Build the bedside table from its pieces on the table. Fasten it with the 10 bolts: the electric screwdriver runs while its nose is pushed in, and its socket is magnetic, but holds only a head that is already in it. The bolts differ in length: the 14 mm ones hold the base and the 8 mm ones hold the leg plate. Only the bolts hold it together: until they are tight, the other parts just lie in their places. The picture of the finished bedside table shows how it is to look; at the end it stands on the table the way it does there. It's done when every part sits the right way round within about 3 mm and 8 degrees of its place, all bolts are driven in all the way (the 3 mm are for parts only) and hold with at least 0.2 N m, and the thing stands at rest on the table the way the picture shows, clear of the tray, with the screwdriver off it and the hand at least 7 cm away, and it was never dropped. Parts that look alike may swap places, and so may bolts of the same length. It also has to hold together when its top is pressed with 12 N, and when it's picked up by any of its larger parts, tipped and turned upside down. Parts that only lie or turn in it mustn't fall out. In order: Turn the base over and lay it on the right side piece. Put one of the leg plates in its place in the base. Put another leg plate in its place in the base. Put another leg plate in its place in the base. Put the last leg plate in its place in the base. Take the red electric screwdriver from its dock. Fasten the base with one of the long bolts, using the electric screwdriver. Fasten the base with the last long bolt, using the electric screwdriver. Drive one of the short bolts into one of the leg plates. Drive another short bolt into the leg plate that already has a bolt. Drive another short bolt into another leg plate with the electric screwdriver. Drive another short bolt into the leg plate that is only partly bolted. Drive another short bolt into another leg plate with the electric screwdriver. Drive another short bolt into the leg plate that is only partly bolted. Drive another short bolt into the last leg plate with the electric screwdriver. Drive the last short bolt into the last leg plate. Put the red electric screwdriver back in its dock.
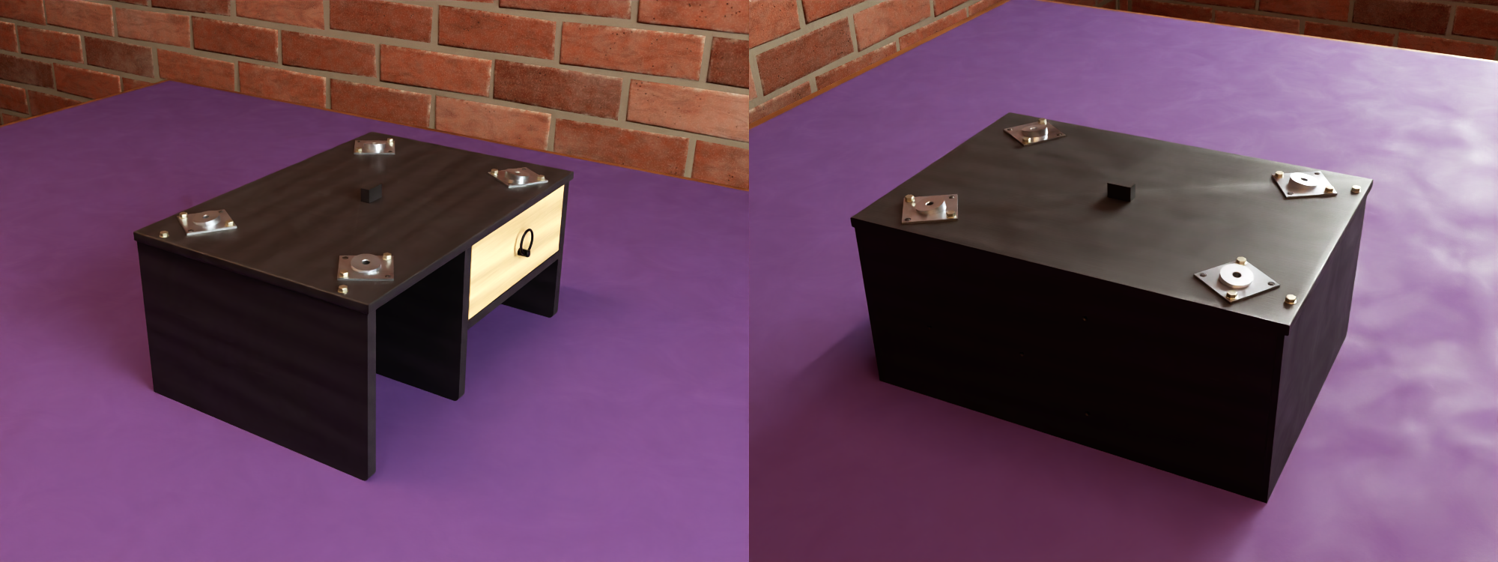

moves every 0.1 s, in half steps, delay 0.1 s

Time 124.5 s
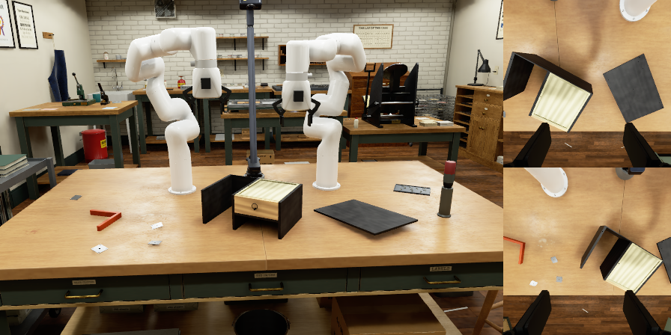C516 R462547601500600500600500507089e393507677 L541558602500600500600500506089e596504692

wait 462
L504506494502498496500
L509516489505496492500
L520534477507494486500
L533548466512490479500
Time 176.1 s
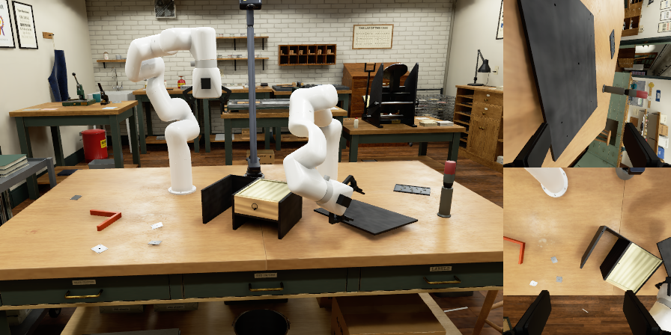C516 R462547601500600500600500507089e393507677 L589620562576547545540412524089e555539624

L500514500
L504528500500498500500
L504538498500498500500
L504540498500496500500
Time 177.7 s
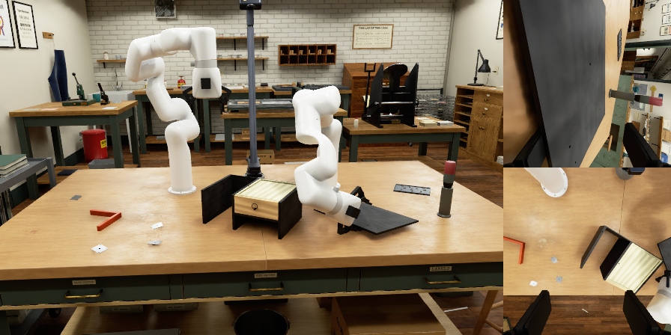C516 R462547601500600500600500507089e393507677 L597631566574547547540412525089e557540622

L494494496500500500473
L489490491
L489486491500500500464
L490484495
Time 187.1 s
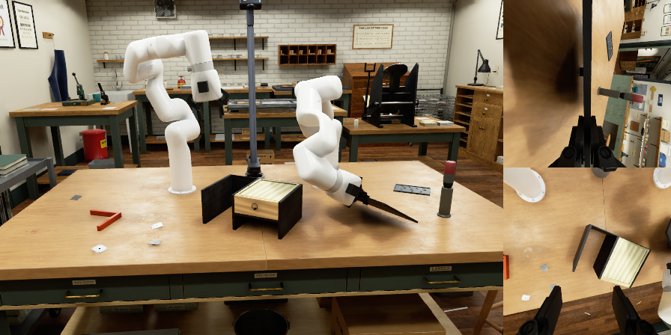C516 R466549599517599502598483489061e390509680 L595611566573550546542413527007e559530629

R529528486519542455500 L460410505484500527500
R531526486520542453500 L453408509484500531500
R533526488523540456500 L453410509482500533500
R531524488528538454500 L447412506477500536500
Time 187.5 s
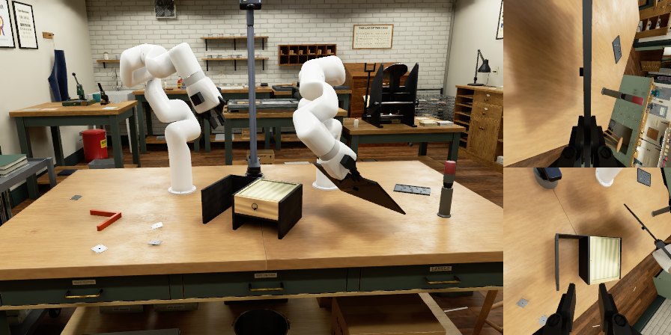C516 R473555596548588505580459457032e385511683 L587593567562569539558427537007e565517641

R533522490532534454500 L447420506477500538500
R533524494535534457500 L447424506479500539500
R535524495537530457500 L445426506479500539500
R537524493537528457500 L445430508479502539500
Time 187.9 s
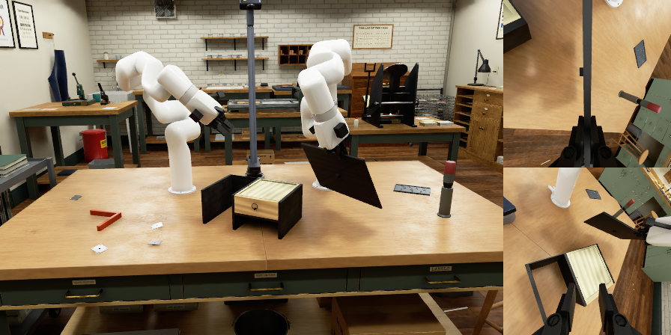C516 R480560594575566507549452428031e381514682 L575575569539589524575454548007e574507656

R535522491541524457500 L447436508479508539500
R529520490543520457500 L447442508479512537500
R529522490545518457500 L443444510484516533500
R531522492545514457500e469526430 L439442509488520525500
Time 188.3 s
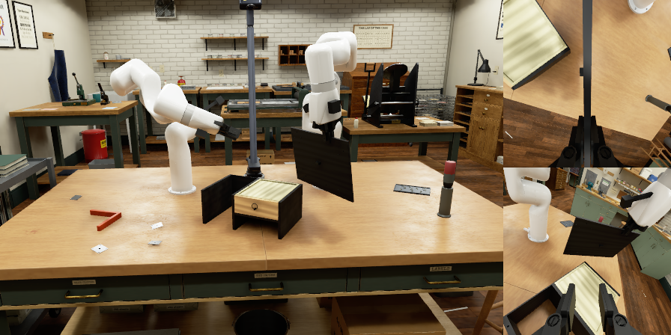C516 R487565592593537508521467408031e376516674 L564562570513599506586486549007e581503669

R531520492541510461500 L431444513495524514500
R531518494537506467500 L421442514500526506500
R530512496526504476500 L413450516502528502500
R528508496515504485500 L411464515502530500500
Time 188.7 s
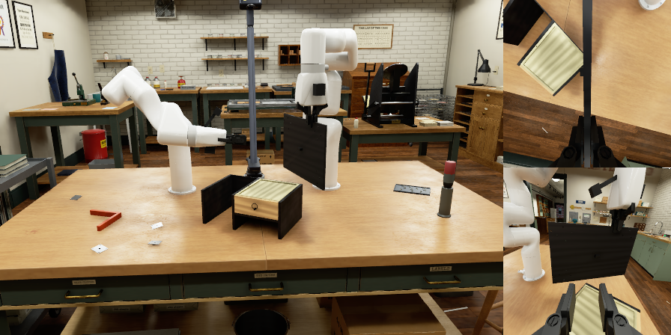C516 R494569591599507508508493401031e371521658 L549549573500600499594500533007e582502672

R524502498506502494500 L410482517500528500500
R516500499 L416496518500526502500
R508500501 L441506512500520502500
L462508505502512500500
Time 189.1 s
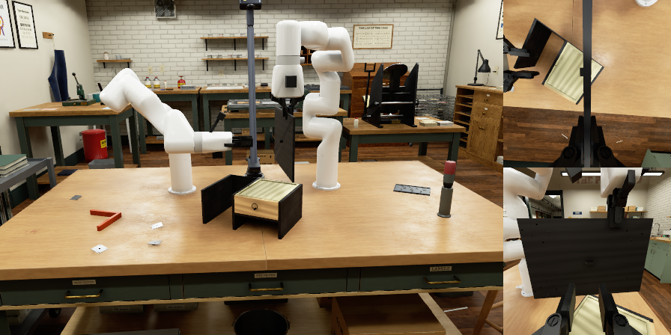C516 R499570590600500507507500400031e371523651 L530545577500600499599500513007e577503669

L482506503502506500500
hold
hold
hold
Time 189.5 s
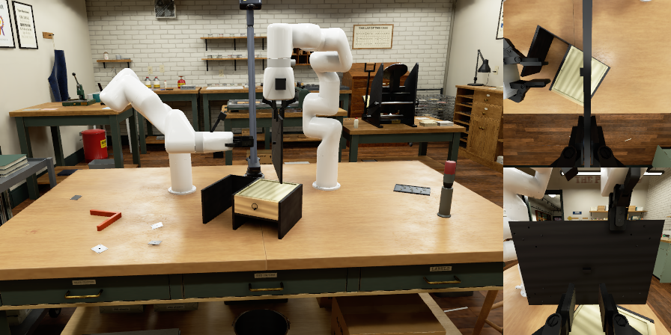C516 R499570590600500507507500400031e371523651 L525546578500600499600500506007e576503668

hold
L500498500
hold
L500498500502500500500
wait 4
L500498502
hold
hold
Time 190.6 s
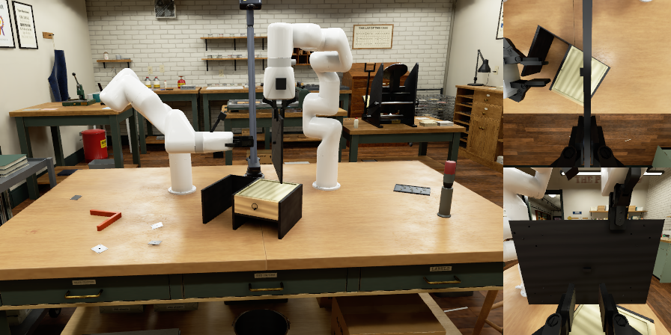C516 R499570590600500507507500400031e371523651 L525546578500600499600500506007e576503668

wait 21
R508500501
R520500501
R536502503
R550506502
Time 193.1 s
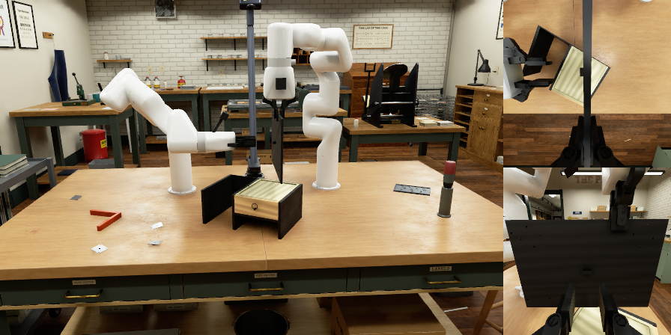C516 R502570591600500507507500400031e372523650 L525546578500600499600500506007e576503668

R556506504
R554506506
R546504505498502502500
R536504503e518502473
